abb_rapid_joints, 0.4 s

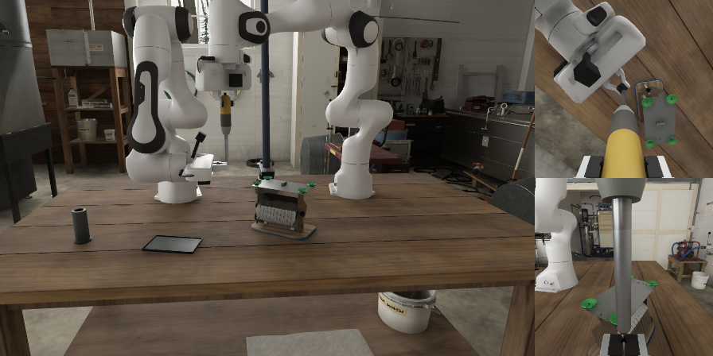R joints -11 8 9 156 87 90 16, 394 -165 209, 0 100 1, 100 0 0, 2. L joints 18 12 43 96 -9 74 -68, 392 -158 400, 0 0 -100, -75 67 0, 32. Camera 1491 -138 473, -96 9 -27, 9 100 1
T_ROB_R: MoveAbsJ [-11.5,7.6,8.7,156.3,87.0,90.2,16.4], vmax, fine, tool0;
T_ROB_R: g_MoveTo 1.9;
T_ROB_L: MoveAbsJ [18.4,12.5,43.2,96.3,-9.1,74.1,-68.4], vmax, fine, tool0;
T_ROB_L: g_MoveTo 31.8;

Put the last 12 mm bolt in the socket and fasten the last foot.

T_ROB_R: MoveAbsJ [-10.6,3.2,9.0,157.6,86.7,85.5,19.2], vmax, fine, tool0;
T_ROB_R: g_MoveTo 2.8;
T_ROB_L: MoveAbsJ [19.2,12.9,42.4,95.9,-8.8,74.6,-61.8], vmax, fine, tool0;
T_ROB_L: g_MoveTo 0.8;
